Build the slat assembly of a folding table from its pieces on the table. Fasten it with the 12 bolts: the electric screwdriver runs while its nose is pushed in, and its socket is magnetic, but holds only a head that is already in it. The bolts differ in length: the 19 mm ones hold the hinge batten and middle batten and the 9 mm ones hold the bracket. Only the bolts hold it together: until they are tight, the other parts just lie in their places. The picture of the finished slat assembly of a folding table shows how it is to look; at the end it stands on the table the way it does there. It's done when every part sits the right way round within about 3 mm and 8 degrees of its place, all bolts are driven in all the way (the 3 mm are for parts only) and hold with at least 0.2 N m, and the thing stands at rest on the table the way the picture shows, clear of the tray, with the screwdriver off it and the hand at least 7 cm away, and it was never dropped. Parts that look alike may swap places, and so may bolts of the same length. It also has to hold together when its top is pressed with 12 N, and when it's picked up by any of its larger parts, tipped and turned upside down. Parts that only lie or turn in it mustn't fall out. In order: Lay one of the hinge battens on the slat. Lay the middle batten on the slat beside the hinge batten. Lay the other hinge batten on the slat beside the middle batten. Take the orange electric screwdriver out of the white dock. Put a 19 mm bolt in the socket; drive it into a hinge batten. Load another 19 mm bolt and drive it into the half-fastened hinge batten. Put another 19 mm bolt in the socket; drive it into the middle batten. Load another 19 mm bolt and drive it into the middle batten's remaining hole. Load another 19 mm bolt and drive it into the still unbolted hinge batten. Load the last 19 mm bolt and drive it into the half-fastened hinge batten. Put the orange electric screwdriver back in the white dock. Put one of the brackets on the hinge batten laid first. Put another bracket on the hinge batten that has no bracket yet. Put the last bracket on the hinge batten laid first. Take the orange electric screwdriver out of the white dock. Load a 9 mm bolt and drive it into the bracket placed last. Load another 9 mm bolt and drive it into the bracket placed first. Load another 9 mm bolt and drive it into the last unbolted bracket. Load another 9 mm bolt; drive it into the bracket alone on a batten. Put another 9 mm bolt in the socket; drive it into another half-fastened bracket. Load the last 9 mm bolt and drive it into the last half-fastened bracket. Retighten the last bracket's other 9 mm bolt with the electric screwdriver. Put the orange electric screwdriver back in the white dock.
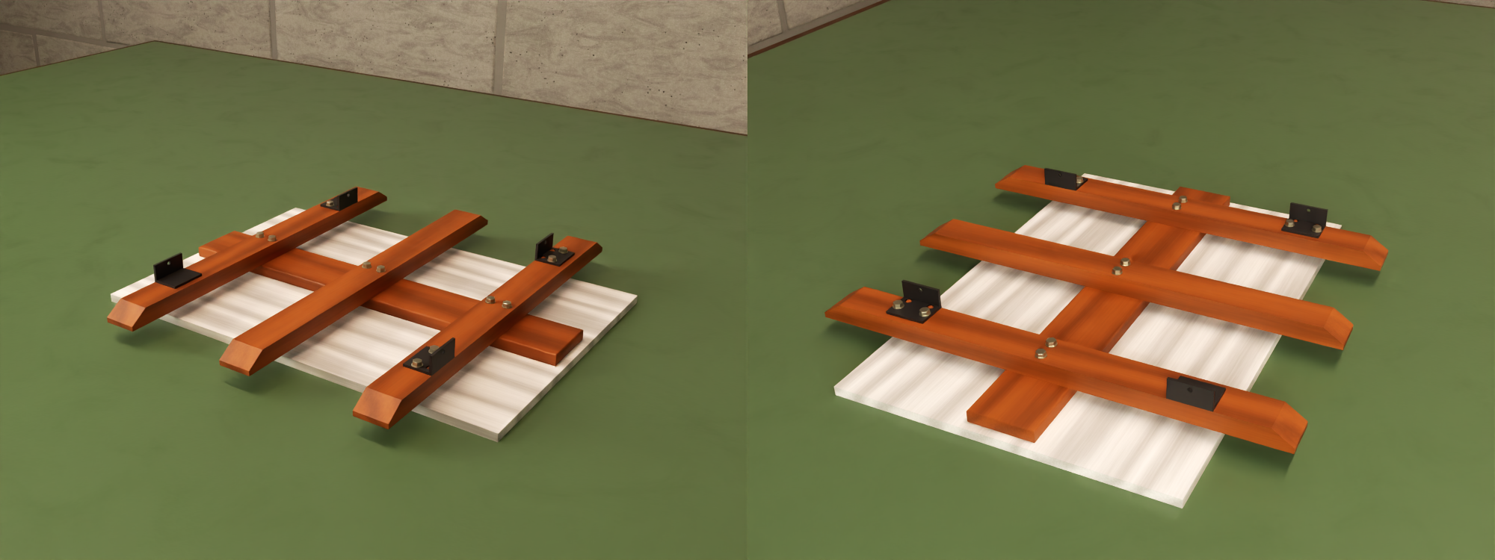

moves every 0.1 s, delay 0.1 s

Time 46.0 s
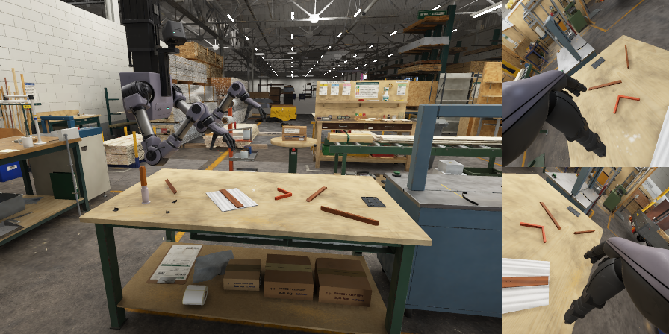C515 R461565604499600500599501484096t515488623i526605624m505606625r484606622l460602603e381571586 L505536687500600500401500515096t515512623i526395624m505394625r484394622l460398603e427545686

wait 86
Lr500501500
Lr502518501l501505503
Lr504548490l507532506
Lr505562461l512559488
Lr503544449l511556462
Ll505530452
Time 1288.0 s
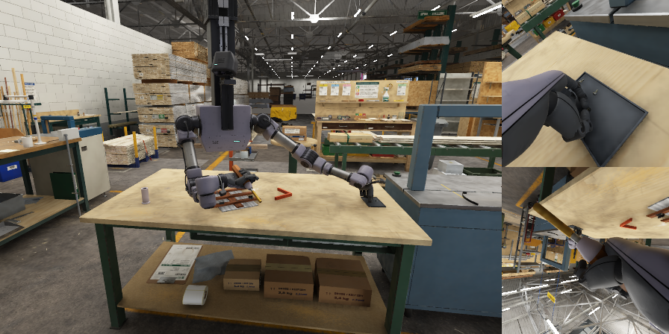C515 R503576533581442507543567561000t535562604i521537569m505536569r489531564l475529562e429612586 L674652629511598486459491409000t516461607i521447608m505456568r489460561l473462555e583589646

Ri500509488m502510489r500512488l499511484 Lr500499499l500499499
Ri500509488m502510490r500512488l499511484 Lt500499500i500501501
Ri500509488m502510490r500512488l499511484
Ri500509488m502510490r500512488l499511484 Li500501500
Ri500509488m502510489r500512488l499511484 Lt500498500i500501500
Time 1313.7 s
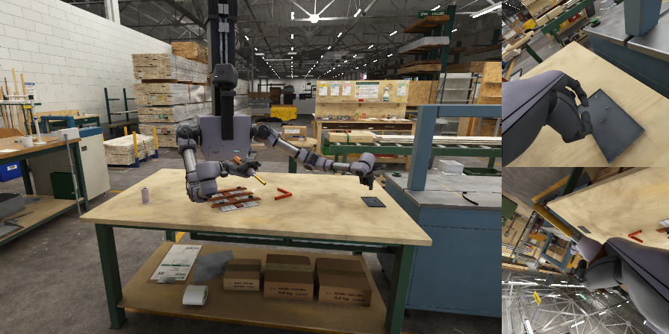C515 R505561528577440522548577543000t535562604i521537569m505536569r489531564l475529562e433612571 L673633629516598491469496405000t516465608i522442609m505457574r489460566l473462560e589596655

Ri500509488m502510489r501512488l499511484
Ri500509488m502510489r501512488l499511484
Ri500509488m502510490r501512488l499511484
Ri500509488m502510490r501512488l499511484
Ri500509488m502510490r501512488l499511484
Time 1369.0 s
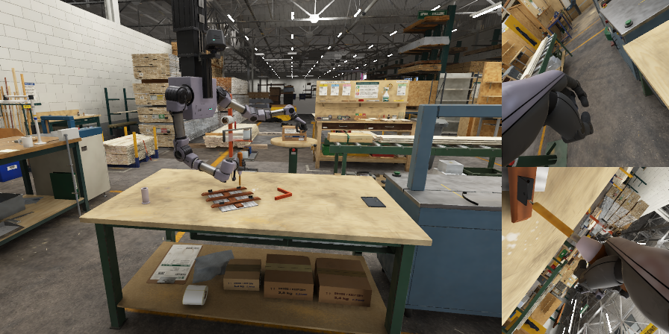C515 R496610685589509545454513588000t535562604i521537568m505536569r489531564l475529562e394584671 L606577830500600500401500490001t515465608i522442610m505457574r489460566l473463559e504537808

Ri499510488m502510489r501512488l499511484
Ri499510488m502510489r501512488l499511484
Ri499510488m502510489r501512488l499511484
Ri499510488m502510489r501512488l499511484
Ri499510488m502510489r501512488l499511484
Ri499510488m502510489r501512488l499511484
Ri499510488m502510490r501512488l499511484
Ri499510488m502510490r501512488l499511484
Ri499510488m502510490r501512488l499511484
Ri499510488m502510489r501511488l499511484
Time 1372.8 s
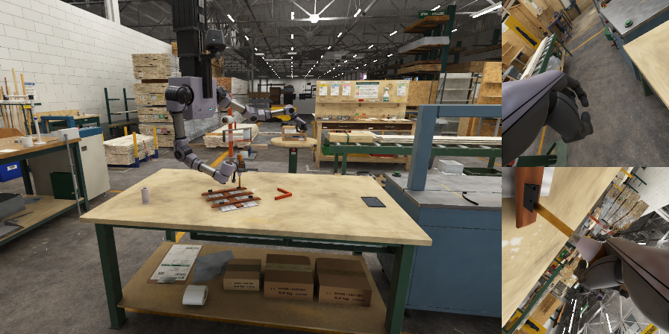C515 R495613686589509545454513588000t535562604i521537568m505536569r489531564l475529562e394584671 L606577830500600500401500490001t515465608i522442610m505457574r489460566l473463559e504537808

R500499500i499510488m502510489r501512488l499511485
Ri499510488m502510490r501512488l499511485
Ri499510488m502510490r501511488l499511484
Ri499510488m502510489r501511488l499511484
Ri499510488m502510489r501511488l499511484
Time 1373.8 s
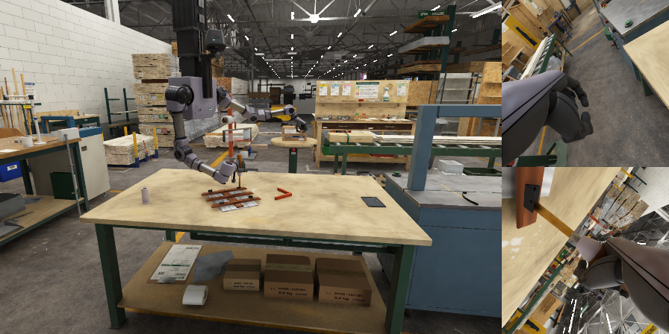C515 R495613685589509545454513588000t535562604i521537568m505536569r489531564l475529562e394584671 L606577830500600500401500490001t515465608i522442610m505457574r489460566l473463559e504537808

Ri499510488m502510489r501511488l499511484
Ri499509488m502510489r501511488l499511484
Ri499510488m502510489r501511488l499511484
Ri499510488m502510489r501512488l499511484
Ri499510488m502510489r501512488l499511484
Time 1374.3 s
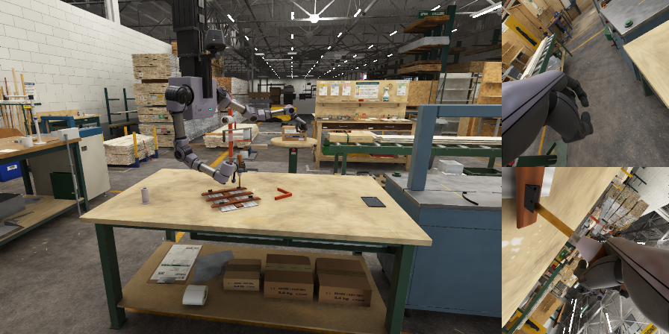C515 R495613685589509545455512588000t535562604i521537568m505536569r489531564l475529562e394584670 L606577830500600500401500490001t515465608i522442610m505457574r489460566l473463559e504537808

Ri499510488m502510489r501512488l499511485
Ri499510488m502510489r501512488l499511485
Ri499510488m502510489r501511488l499511484
Ri499509488m502510489r501511488l499511484
Ri499510488m502510489r501512488l499511484
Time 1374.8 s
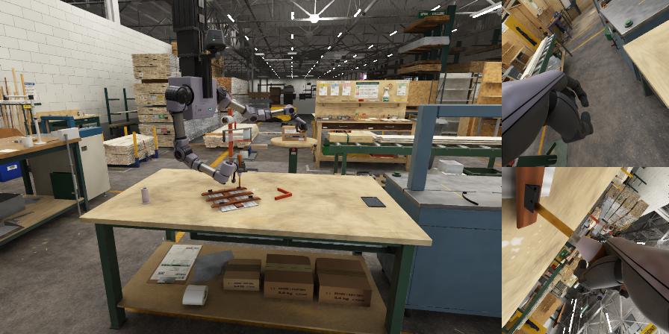C515 R495613685589509545455512588000t535562604i521537569m505536569r489531564l475529562e394584670 L606577830500600500401500490001t515465608i522442610m505457574r489460566l473463559e504537808

Ri499510488m502510489r501512488l499511484
Ri499510488m502510489r501512488l499511484
Ri499510488m502510490r501512488l499511485
Ri499510488m502510490r501512488l499511485
Ri499509488m502510489r501511488l499511484
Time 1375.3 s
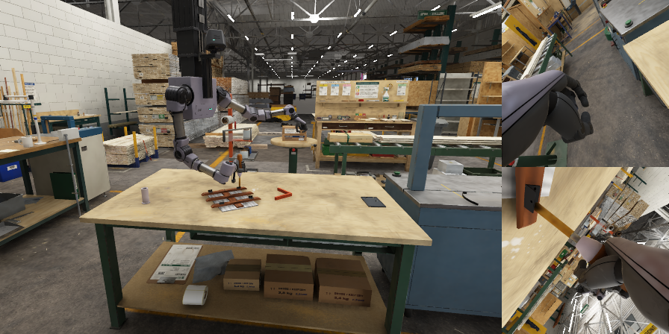C515 R495613685589509545455512588000t535562604i521537569m505536569r489531564l475529562e394584670 L606577830500600500401500490001t515465608i522442610m505457574r489460566l473463559e504537808

Ri499509488m502510489r501511488l499511484
Ri499509488m502510489r501512488l499511484
Ri499510488m502510489r501512488l499511484
Ri499510488m502510489r501512488l499511484
Ri499510488m502510489r501512488l499511485
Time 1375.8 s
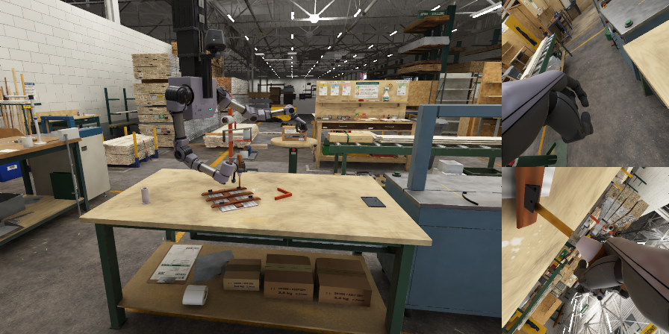C515 R495613685589509545455512588000t535562604i521537568m505536569r489531564l475529562e394584670 L606577830500600500401500490001t515465608i522442610m505457574r489460566l473463559e504537808

Ri499509488m502510489r501512488l499511485
Ri499509488m502510489r501511488l499511484
Ri499509488m502510489r501511488l499511484
Ri499510488m502510490r501512488l499511484
Ri499510488m502510490r501512488l499511484
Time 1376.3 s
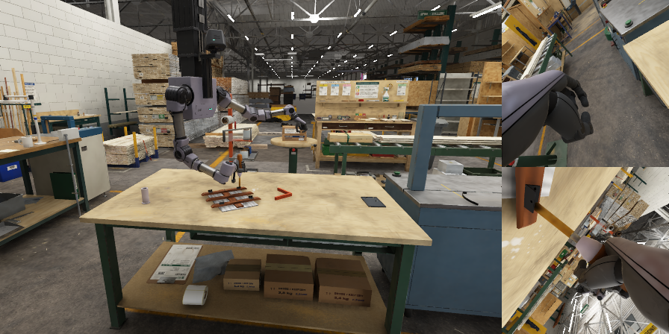C515 R495613685589509545455512588000t535562604i521537568m505536569r489531564l475529562e394584670 L606577830500600500401500490001t515465608i522442610m505457574r489460566l473463559e504537808

Ri499510488m502510489r501512488l499511484
Ri499509488m502510489r501512488l499511484
Ri499509488m502510489r501512488l499511485
Ri499509488m502510489r501512488l499511485
Ri499510488m502510489r501512488l499511484
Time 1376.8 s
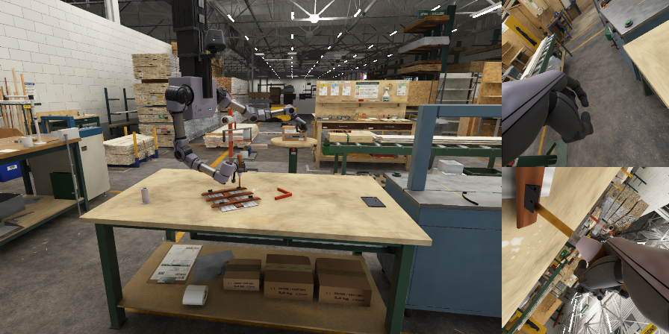C515 R495613685589509545455512588000t535562604i521537568m505536569r489531564l475529562e394584670 L606577830500600500401500490001t515465608i522442610m505457574r489460566l473463559e504537808

Ri499510488m502510489r501511488l499511484
Ri499509488m502510489r501511488l499511484
Ri499509488m502510490r501512488l499511484
Ri499509488m502510490r501512488l499511485
Ri499510488m502510489r501512488l499511485
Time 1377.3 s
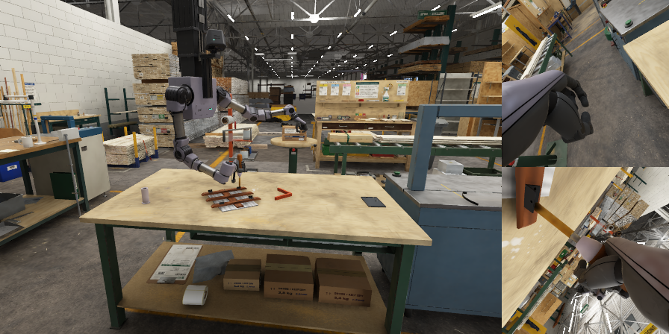C515 R495613685589509545455512588000t535562604i521537568m505536569r489531564l475529562e394584670 L606577830500600500401500490001t515465608i522442610m505457574r489460566l473463559e504537808

Ri499510488m502510489r501512488l499511484
Ri499509488m502510489r501511488l499511484
Ri499509488m502510489r501511488l499511484
R500500500i499509488m502510489r501512488l499511484
Ri499510488m502510489r501512488l499511484
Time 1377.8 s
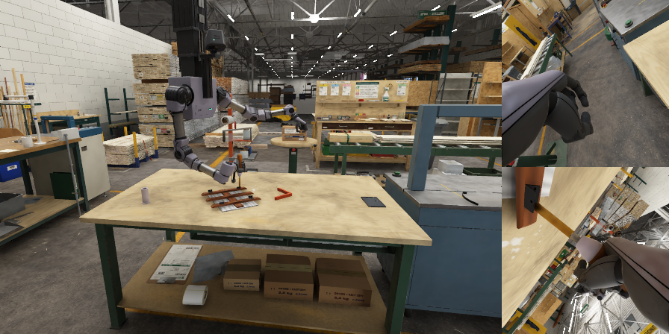C515 R495613685589509545455512588000t535562604i521537568m505536569r489531564l475529562e394584670 L606577830500600500401500490001t515465608i522442610m505457574r489460566l473463559e504537808

R500501501i499510488m502510490r501512488l499511485
Ri499510488m502510490r501512488l499511485
R500500501i499510488m502510490r501512488l499511484
Ri499510488m502510489r501511488l499511484
Ri499510488m502510489r501511488l499511484
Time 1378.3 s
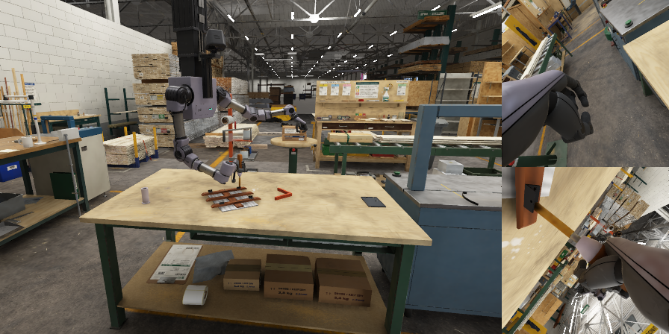C515 R495613686589509545454513588000t535562604i521537568m505536569r489531564l475529562e394584671 L606577830500600500401500490001t515465608i522442610m505457574r489460566l473463559e504537808

R500500501i499510488m502510489r501512488l499511484
Ri499510488m502510489r501512488l499511484
Ri499510488m502510490r501512488l499511484
R499500501i499510488m502510490r501512488l499511484
R499499500i499510488m502510490r501512488l499511484
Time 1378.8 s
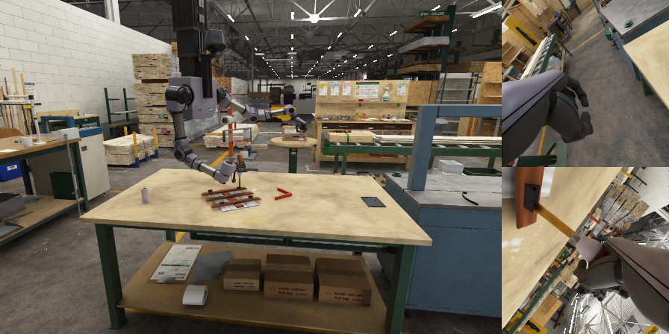C515 R495613686589510545454513588000t535562604i521537568m505536569r489531564l475529562e394584671 L606577830500600500401500490001t515465608i522442610m505457574r489460566l473463559e504537808

R499500499i499510488m502510489r501512488l499511484
R500500499i499510488m502510489r501512488l499511484
R501500499i499510488m502510489r501512488l499511484
R501500500i499510488m502510490r501512488l499511485
Ri499510488m502510490r501512488l499511484
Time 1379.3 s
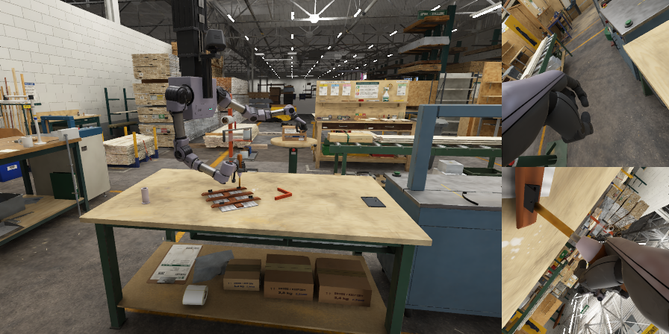C515 R495613686589509545454513588000t535562604i521537568m505536569r489531564l475529562e394584671 L606577830500600500401500490001t515465608i522442610m505457574r489460566l473463559e504537808

Ri499510488m502510490r501512488l499511484
Ri499510488m502510489r501512488l499511484
Ri499510488m502510489r501512488l499511484
Ri499510488m502510489r501512488l499511484
Ri499510488m502510490r501512488l499511484
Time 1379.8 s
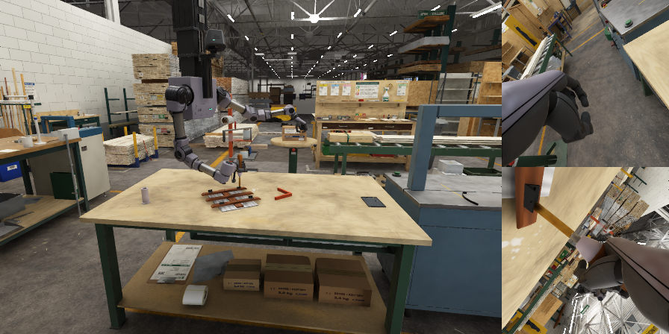C515 R495613686589510545454513588000t535562604i521537568m505536569r489531564l475529562e394584671 L606577830500600500401500490001t515465608i522442610m505457574r489460566l473463559e504537808

Ri499510488m502510490r501512488l499511484
Ri499510488m502510490r501512488l499511484
Ri499510488m502510489r501512488l499511484
Ri499510488m502510489r501512488l499511484
Ri499510488m502510489r501512488l499511484
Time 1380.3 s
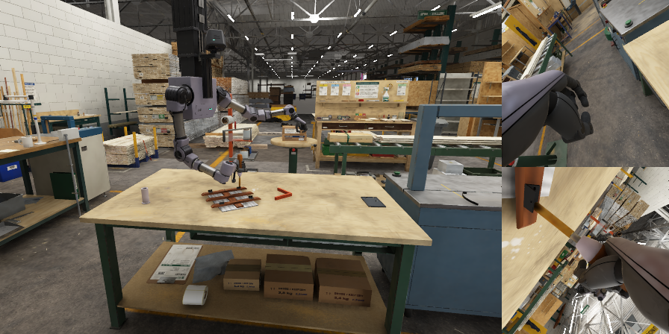C515 R495613686589509545454513588000t535562604i521537568m505536569r489531564l475529562e394584671 L606577830500600500401500490001t515465608i522442610m505457574r489460566l473463559e504537808

Ri499510488m502510490r501512488l499511485
Ri499510488m502510490r501512488l499511485
Ri499510488m502510490r501512488l499511484
Ri499510488m502510489r501511488l499511484
Ri499510488m502510489r501512488l499511484
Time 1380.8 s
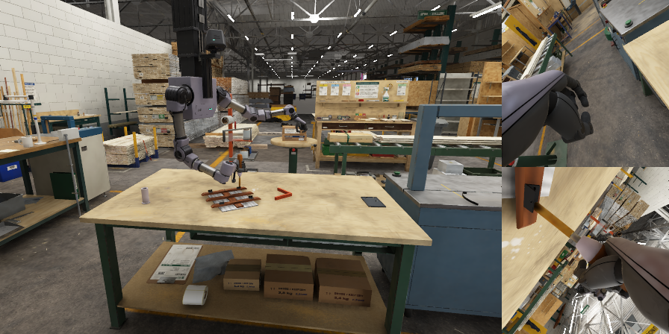C515 R495613686589509545454513588000t535562604i521537568m505536569r489531564l475529562e394584671 L606577830500600500401500490001t515465608i522442610m505457574r489460566l473463559e504537808

Ri499510488m502510489r501512488l499511484
Ri499510488m502510490r501512488l499511484
Ri499510488m502510490r501512488l499511484
Ri499510488m502510490r501512488l499511484
Ri499510488m502510489r501512488l499511484
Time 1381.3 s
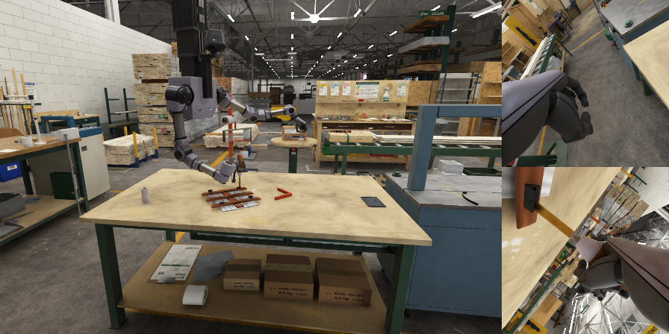C515 R495613686589509545454513588000t535562604i521537568m505536569r489531564l475529562e394584671 L606577830500600500401500490001t515465608i522442610m505457574r489460566l473463559e504537808

Ri499510488m502510489r501512488l499511484
Ri499510488m502510489r501512488l499511484
Ri499510488m502510490r501512488l499511484
Ri499510488m502510490r501512488l499511485
Ri499510488m502510490r501512488l499511485
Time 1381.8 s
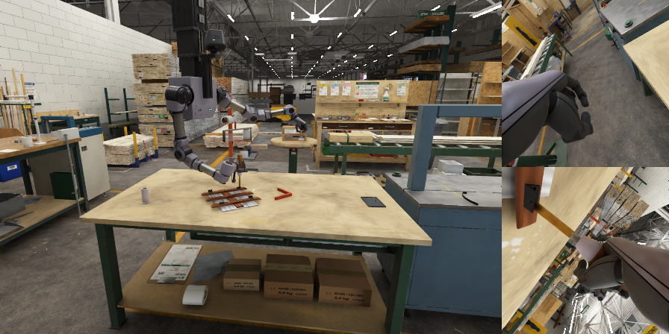C515 R495613686589509545454513588000t535562604i521537568m505536569r489531564l475529562e394584671 L606577830500600500401500490001t515465608i522442610m505457574r489460566l473463559e504537808

Ri499510488m502510489r501512488l499511484
Ri499510488m502510489r501511488l499511484
Ri499510488m502510489r501512488l499511484
Ri499510488m502510490r501512488l499511484
Ri499510488m502510490r501512488l499511484
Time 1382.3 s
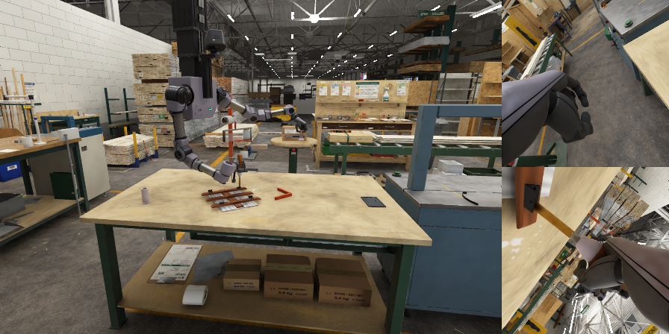C515 R495613686589509545454513588000t535562604i521537568m505536569r489531564l475529562e394584671 L606577830500600500401500490001t515465608i522442610m505457574r489460566l473463559e504537808

Ri499510488m502510490r501512488l499511484
Ri499510488m502510489r501512488l499511484
Ri499510488m502510489r501512488l499511484
Ri499510488m502510489r501512488l499511484
Ri499510488m502510490r501512488l499511484
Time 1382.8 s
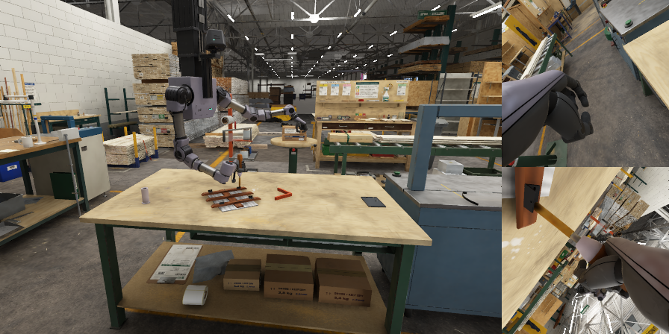C515 R495613686589509545454513588000t535562604i521537568m505536569r489531564l475529562e394584671 L606577830500600500401500490001t515465608i522442610m505457574r489460566l473463559e504537808

Ri499510488m502510490r501512488l499511484
Ri499510488m502510490r501512488l499511484
Ri499510488m502510489r501512488l499511484
Ri499510488m502510489r501512488l499511484
Ri499510488m502510489r501512488l499511485
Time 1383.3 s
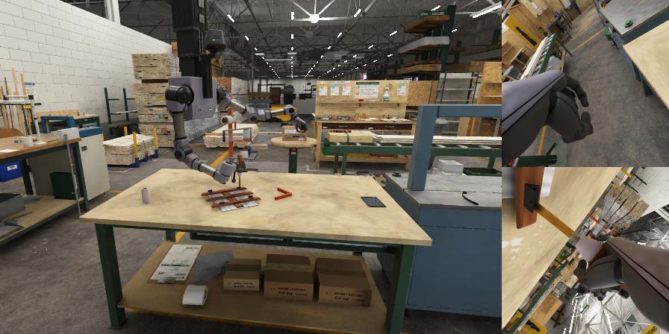C515 R495613686589509545454513588000t535562604i521537568m505536569r489531564l475529562e394584671 L606577830500600500401500490001t515465608i522442610m505457574r489460566l473463559e504537808

Ri499510488m502510490r501512488l499511485
Ri499510488m502510490r501512488l499511484
Ri499510488m502510490r501511488l499511484
Ri499510488m502510489r501512488l499511484
Ri499510488m502510489r501512488l499511484
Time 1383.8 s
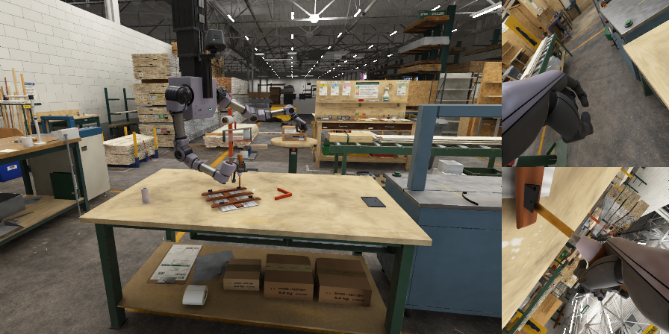C515 R495613686589509545454513588000t535562604i521537568m505536569r489531564l475529562e394584671 L606577830500600500401500490001t515465608i522442610m505457574r489460566l473463559e504537808

Ri499510488m502510489r501512488l499511484
Ri499510488m502510490r501512488l499511484
Ri499510488m502510490r501512488l499511484
R500501500i499510488m502510490r501512488l499511484
R500502500i499510488m502510489r501512488l499511484
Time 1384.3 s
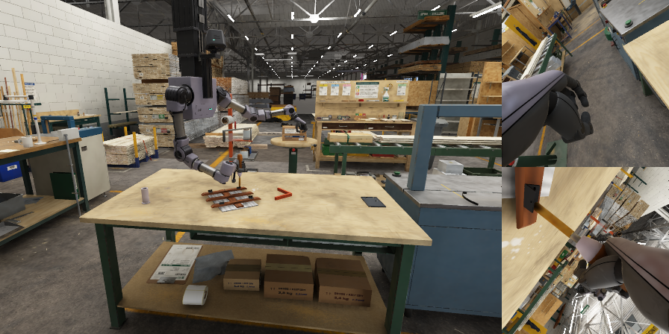C515 R495613686589509545454513588000t535562604i521537568m505536569r489531564l475529562e394584671 L606577830500600500401500490001t515465608i522442610m505457574r489460566l473463559e504537808

R500503500i499510488m502510489r501512488l499511484
R499503500i499510488m502510489r501512488l499511484
R499503500i499510488m502510490r501512488l499511485
R499503500i499510488m502510490r501512488l499511485
R499503500i499510488m502510490r501512488l499511484
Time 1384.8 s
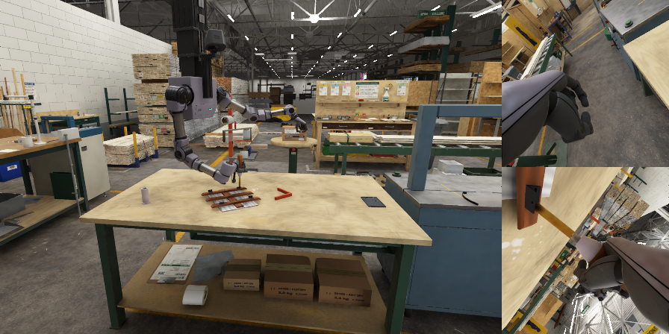C515 R495613686589510545454513588000t535562604i521537568m505536569r489531564l475529562e394584671 L606577830500600500401500490001t515465608i522442610m505457574r489460566l473463559e504537808

R499503500i499510488m502510489r501511488l499511484
R499504500i499510488m502510489r501512488l499511484
Ri499510488m502510489r501512488l499511484
Ri499510488m502510490r501512488l499511484
Ri499510488m502510490r501512488l499511485
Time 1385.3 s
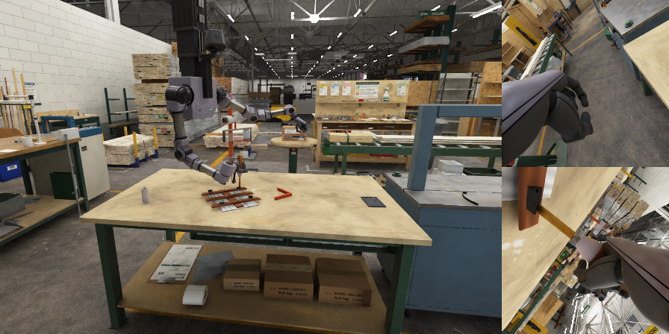C515 R495614686589510545454512588000t535562604i521537568m505536569r489531564l475529562e394584671 L606577830500600500401500490001t515465608i522442610m505457574r489460566l473463559e504537808

R499503500i499510488m502510490r501512488l499511485
Ri499510488m502510489r501512488l499511484
R499504500i499510488m502510489r501511488l499511484
Ri499510488m502510489r501511488l499511484
Ri499510488m502510489r501512488l499511484
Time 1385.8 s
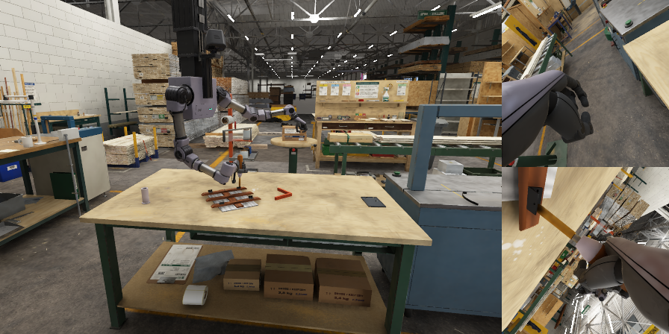C515 R495614686589510545454512588000t535562604i521537568m505536569r489531564l475529562e395584670 L606577830500600500401500490001t515465608i522442610m505457574r489460566l473463559e504537808

Ri499510488m502510489r501512488l499511484
Ri499510488m502510489r501512488l499511484
Ri499510488m502510490r501512488l499511485
R498503500i499510488m502510490r501512488l499511485
Ri499510488m502510490r501512488l499511484
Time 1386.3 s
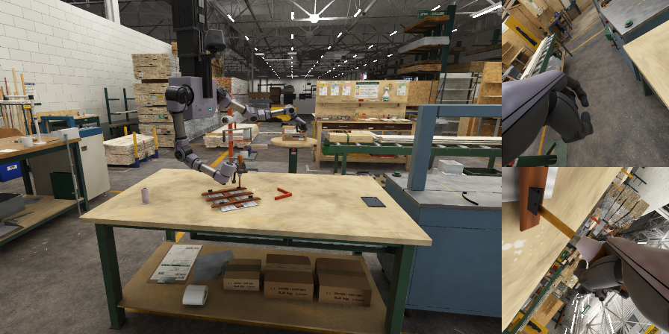C515 R495614686589510545454512588000t535562604i521537568m505536569r489531564l475529562e395584670 L606577830500600500401500490001t515465608i522442610m505457574r489460566l473463559e504537808

R499504500i499510488m502510489r501511488l499511484
Ri499510488m502510489r501511488l499511484
Ri499510488m502510489r501512488l499511484
Ri499510488m502510489r501512488l499511484
Ri499510488m502510490r501512488l499511484
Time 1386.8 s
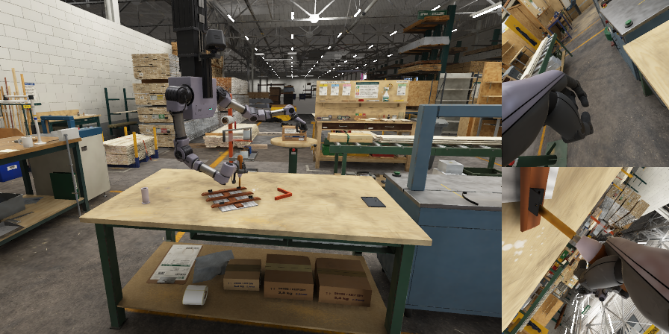C515 R495615686589511545454512588000t535562604i521537568m505536569r489531564l475529562e395584670 L606577830500600500401500490001t515465608i522442610m505457574r489460566l473463559e504537808

Ri499510488m502510490r501512488l499511484
R498504500i499510488m502510490r501512488l499511485
Ri499510488m502510489r501512488l499511484
Ri499510488m502510489r501512488l499511484
Ri499509488m502510489r501511488l499511484
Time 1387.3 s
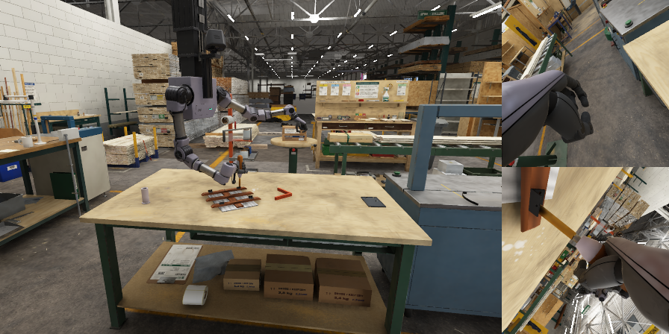C515 R495615686589510545454512588000t535562604i521537568m505536569r489531564l475529562e395584670 L606577830500600500401500490001t515465608i522442610m505457574r489460566l473463559e504537808

Ri499509488m502510489r501511487l499511484
Ri499509488m502510489r501511488l499511484
Ri499509488m502510489r501512488l499511484
Ri499509488m502510489r501512488l499511484
R499504501i499509488m502510489r501512488l499511484
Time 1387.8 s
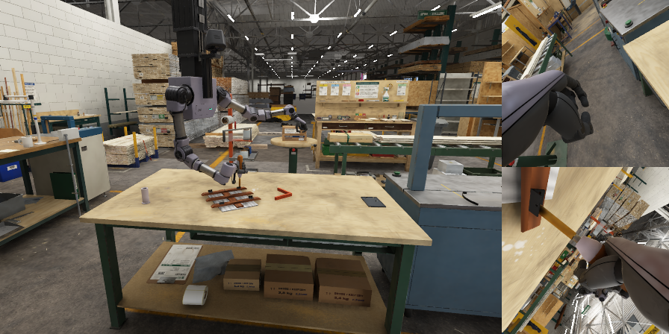C515 R495615686589511545454512588000t535562604i521537569m505536569r489531564l475529562e395584670 L606577830500600500401500490001t515465608i522442610m505457574r489460566l473463559e504537808

Ri499509488m502510489r501512488l499511484
Ri499509488m502510489r501512488l499511484
Ri499509488m502510490r501512488l499511485
R498503500i499509488m502510490r501512488l499511485
Ri499509488m502510490r501512488l499511484
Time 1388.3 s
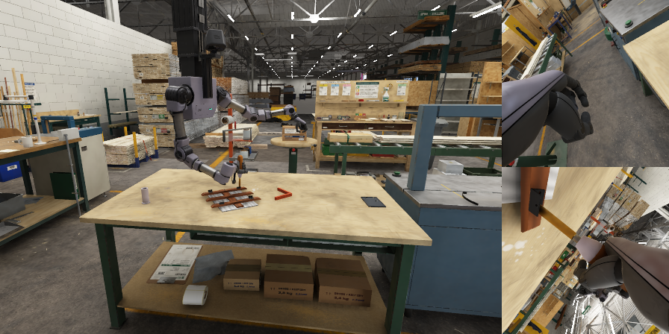C515 R496615686589511545454512588000t535562604i521537568m505536569r489531564l475529562e395584670 L606577830500600500401500490001t515465608i522442610m505457574r489460566l473463559e504537808

Ri499509488m502510489r501512488l499511484
Ri499509488m502510489r501512488l499511484
Ri499509488m502510489r501512488l499511484
R498504500i499509488m502510489r501512488l499511484
Ri499509488m502510489r501512488l499511484
